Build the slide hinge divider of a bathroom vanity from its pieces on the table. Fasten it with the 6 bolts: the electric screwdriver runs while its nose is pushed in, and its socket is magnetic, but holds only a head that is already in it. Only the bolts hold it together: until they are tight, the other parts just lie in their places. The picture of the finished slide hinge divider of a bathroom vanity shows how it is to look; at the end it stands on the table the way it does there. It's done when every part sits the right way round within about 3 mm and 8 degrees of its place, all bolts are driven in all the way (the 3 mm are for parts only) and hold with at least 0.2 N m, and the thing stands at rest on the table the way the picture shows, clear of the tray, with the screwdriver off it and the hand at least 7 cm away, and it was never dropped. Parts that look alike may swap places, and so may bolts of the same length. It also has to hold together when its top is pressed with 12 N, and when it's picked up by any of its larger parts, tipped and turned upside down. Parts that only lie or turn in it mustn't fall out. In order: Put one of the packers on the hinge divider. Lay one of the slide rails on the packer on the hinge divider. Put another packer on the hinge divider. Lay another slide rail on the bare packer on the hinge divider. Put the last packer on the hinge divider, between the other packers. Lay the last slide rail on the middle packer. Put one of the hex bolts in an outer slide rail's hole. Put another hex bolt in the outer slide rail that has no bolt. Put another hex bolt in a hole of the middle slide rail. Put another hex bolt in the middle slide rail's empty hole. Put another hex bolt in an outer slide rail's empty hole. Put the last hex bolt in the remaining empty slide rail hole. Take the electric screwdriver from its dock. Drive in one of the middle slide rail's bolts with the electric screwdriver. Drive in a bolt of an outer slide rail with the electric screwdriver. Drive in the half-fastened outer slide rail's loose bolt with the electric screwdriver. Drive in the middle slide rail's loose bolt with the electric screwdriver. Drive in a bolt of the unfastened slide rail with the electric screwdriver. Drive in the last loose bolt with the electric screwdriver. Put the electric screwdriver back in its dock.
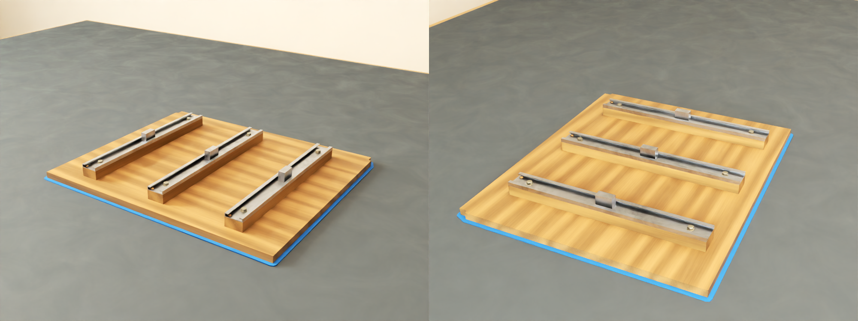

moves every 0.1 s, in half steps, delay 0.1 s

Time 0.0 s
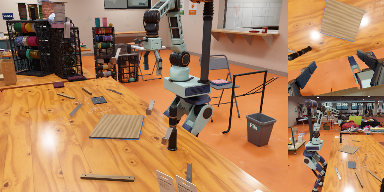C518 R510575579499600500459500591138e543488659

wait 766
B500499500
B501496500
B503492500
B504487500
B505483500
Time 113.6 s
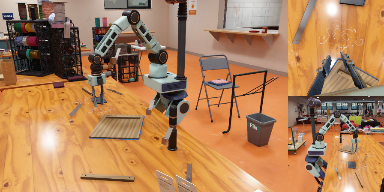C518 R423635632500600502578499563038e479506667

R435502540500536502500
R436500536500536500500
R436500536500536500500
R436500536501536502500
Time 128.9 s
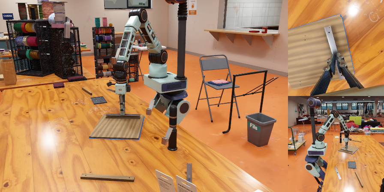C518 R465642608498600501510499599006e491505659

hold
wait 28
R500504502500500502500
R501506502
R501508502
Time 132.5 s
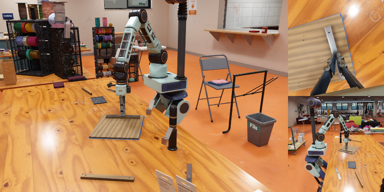C518 R465644608498600501510500599006e491505658

R500506500
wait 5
R500504500
R500500500500500500523
R500498500
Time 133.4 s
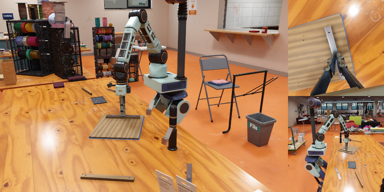C518 R465644608498600500510500599007e490506658

R500496500
hold
hold
hold
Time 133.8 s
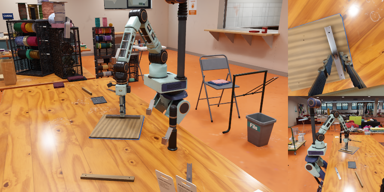C518 R465643608498600500510500599029e491505658

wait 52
R500496500500500500508
R500490500
R500480500
R499470504500498500500
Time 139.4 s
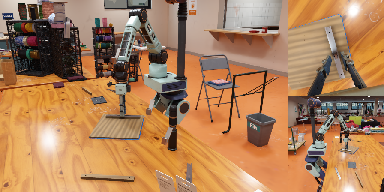C518 R465642608498600500510500599038e491505659

R494462509500496500500
R489460520500492500500
R481468535502484500500
R472478549502478500500
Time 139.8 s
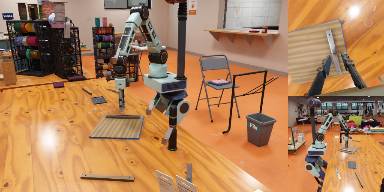C518 R463634611498600500505500600037e493501664

R462488563500474500500
R453494575500468500500
R449498582500464500500
R449498582500462500500
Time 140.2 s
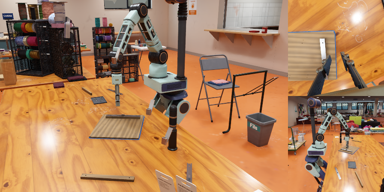C518 R455631626497600500483500599038e491497673

R451498583502462499500
R451500585502462500500
R450502587502462500500
R450502589500462500500
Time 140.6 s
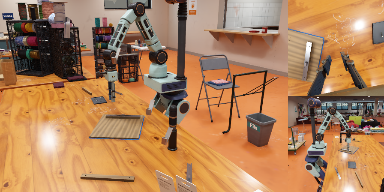C518 R444631644498600499456500590037e487495684

R450504587500462500500
R448506586502462500500
R449506584502462500500
R447504584502462500500
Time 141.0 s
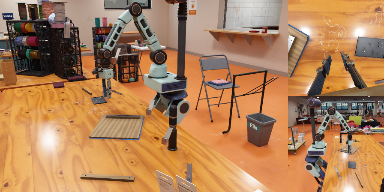C518 R433632663498600498432500574038e483495694

R449502582502462500500
R447502584502462500500
R449504584500462500500
R446502586500462502500
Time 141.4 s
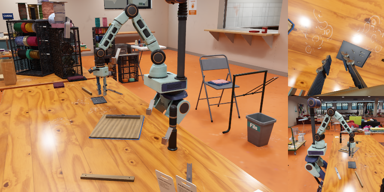C518 R422633682499600498414500552038e477498703

R446502588501462502500
R448502586502462500500
R451502585502462500500
R453502585500462500500e482524557
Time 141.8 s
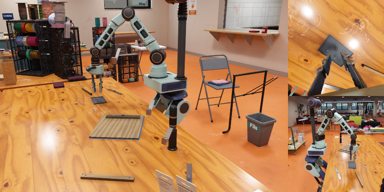C518 R411633701500600498403500525037e472501714

R451502583500464502500
R449504584501464502500
R449504582502462500500
R451502583502462500500
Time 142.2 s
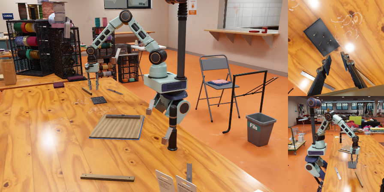C518 R400634719500600498400500497037e468507726

R451502585500462502500
R453504583500462502500
R454506581501464502500
R454510577502466500500
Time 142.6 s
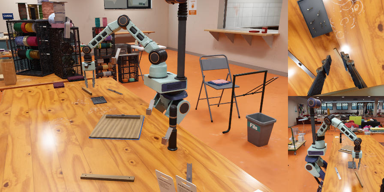C518 R390635738501600498405500468037e464516737

R461512569500470500500
R468518554500476502500
R476518539501484502500
R483520527501490502500
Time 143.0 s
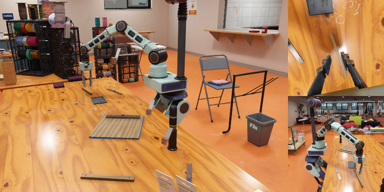C518 R382638752501600497414500450037e459526745

R490518514502494500500
R497512505
R498506500
R500502500
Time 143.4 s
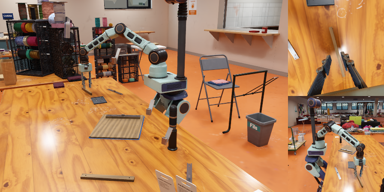C518 R380641754501600498416500446037e457531747

hold
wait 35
R500500500500500500496
R498504500
R498510501500500502500
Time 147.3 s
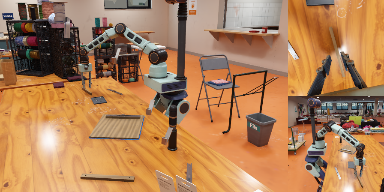C518 R380641754501600498416500446037e457531747

R500516502
R501520502
R502518500
R501514502
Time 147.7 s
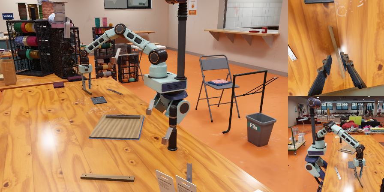C518 R380644755500600498416499446034e457532747

R505506503
R509502506
R509498506
R509496504
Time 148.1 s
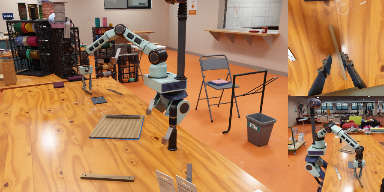C518 R381646755500600498416499446034e457532748

R509496504
R509496504
R507498504
R503498503
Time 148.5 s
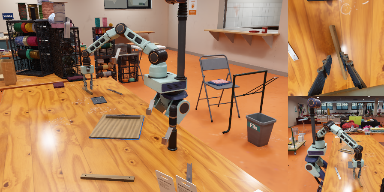C518 R383645756500600498416499446034e459531749

hold
hold
hold
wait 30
R500500500500500500504
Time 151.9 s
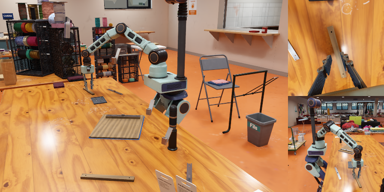C518 R383645757500600498416499446034e459530749

R498502500
R495504497
R493510496
R493512496
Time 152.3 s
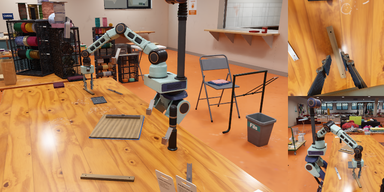C518 R383646756500600498416499446038e458531749

R497514497
R499514498
R498510500
R498506501502500499500
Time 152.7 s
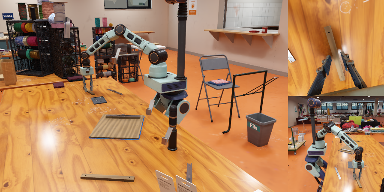C518 R382649756500600498416499446038e457533749

hold
R500502500500500500500
R502500500500500502462
hold
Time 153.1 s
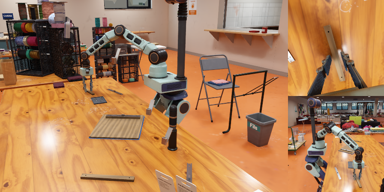C518 R382649756501600499416500446038e456534748

hold
hold
hold
hold
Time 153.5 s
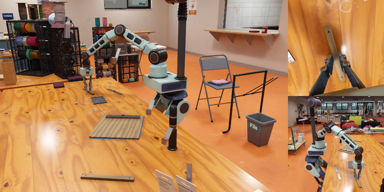C518 R382649756500600499416500446020e457533748

hold
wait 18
R500494500
R500486498
R499474498
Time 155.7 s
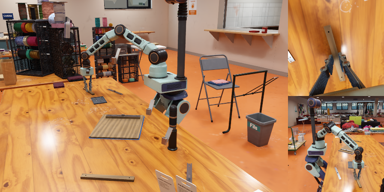C518 R382649756500600499416500446020e457533748

R500462498500502498500
R504456491500504498500
R507456479500506500500
R515462463498510500500
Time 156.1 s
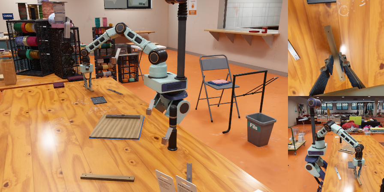C518 R382641755501600499415500448020e459529747

R522470450498516500500
R528480435500522500500e517460473
R534488420500526498500
R538494410500530498500
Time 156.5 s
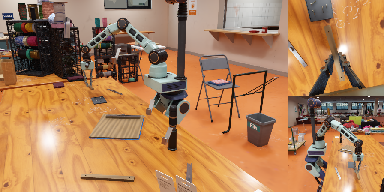C518 R387635744500600499409499458020e462520742

R540500405500532500500
R542500403500532500500
R542498403499532498500
R541500401499532498500
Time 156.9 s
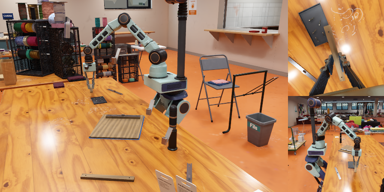C518 R395634724499600500402499480020e465511731

R539502400498532500500
R539502400500532500500
R540500396500532500500
R540500396500532500500
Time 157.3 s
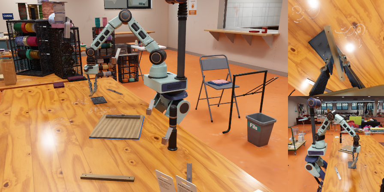C518 R404634702499600499400499505020e467506718

R541500399498534500500
R542500401499534498500
R541500401499532498500
R541500401500532500500
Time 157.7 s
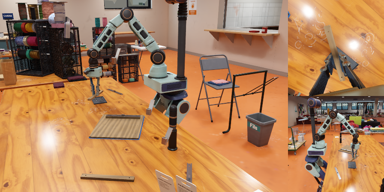C518 R412634680499600499405500530020e470503705

R542500401500532500500
R540498403500532500500
R538500402498534500500
R539500400498534500500
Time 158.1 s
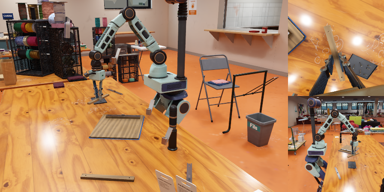C518 R421634658499600500414499552020e472502692

R541500401500532500500
R541500401500532500500
R541500401498532500500
R542498401498532500500
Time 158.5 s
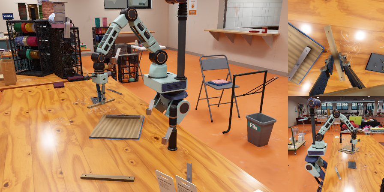C518 R430634636499600500430499571020e475503680

R542498401500532500500
R541500401500532500500
R539500398498532500500
R539500400498534501500e515524448
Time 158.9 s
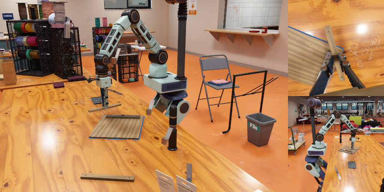C518 R439634614499600500449499586020e479507667

R540498403500532502500
R542500401500532500500
R543502399498532500500
R541502399498532500500
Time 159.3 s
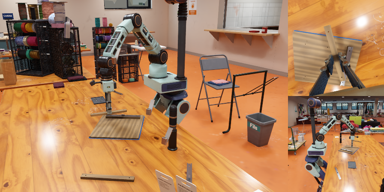C518 R447634592499600501473499596020e482513654

R541502399498532501500
R537506408498530501500
R534510420498526500500
R525514438498520500500
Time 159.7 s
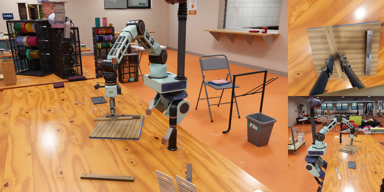C518 R456635571499600501496499600020e488523641

R518518451498516500500
R512524468498510501500
R507528481500506502500
R502526492
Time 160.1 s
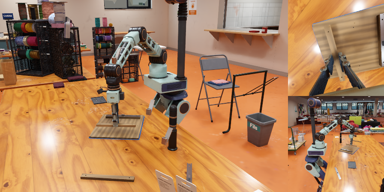C518 R460639560499600500509500600020e490531634

R499522498
R498518500
R500510498
hold
